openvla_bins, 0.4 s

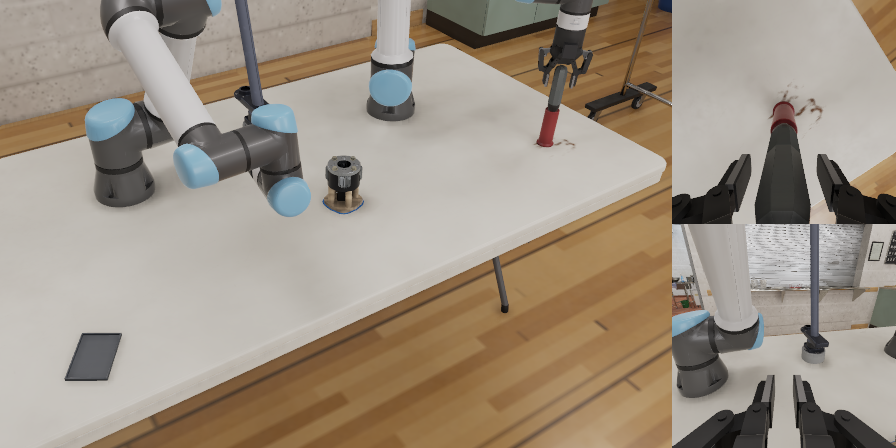R -181 -168 1432, -35 -43 83, 93 -21 29, 17. L 604 -390 1802, -1 80 60, 99 10 -11, 60. Camera 985, 1 -79 -61

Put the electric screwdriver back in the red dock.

128 128 128 128 128 128 51 128 120 123 128 128 128 179
